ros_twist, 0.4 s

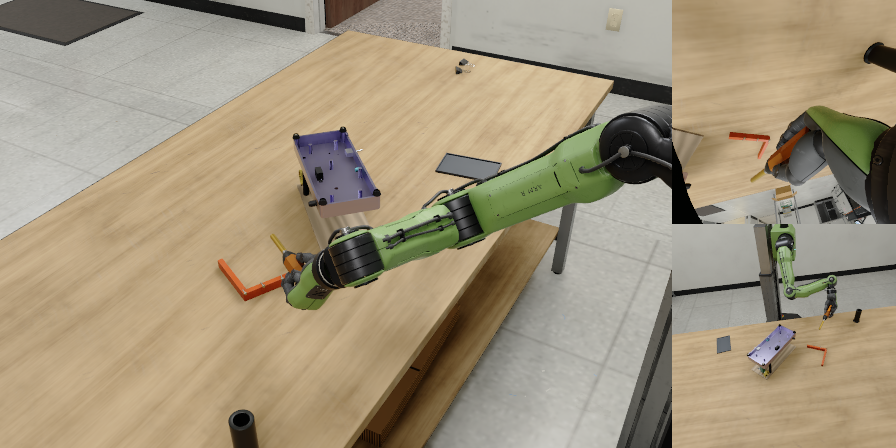R 394 -571 173, -30 -94 -18, 46 2 -89, 21, tips 15 29 124, 23 64 125, 6 66 125, -10 43 56. Base. Camera 951 193 937, -53 -62 -58, -75 67 -4

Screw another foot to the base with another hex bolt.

twist: {linear: {x: 0.007, y: -0.001, z: -0.103}, angular: {x: 0.02, y: 0.00, z: 0.16}}
gripper: {position: 0.007}
thumb: {thumb_x: 0.000, thumb_y: 0.000, thumb_z: 0.000}
index: {index_x: 0.000, index_y: 0.000, index_z: 0.000}
middle: {middle_x: 0.000, middle_y: 0.000, middle_z: 0.000}
ring: {ring_x: 0.000, ring_y: 0.000, ring_z: 0.000}
cmd_vel: {linear: {x: 0.000, y: 0.000}, angular: {z: 0.000}}
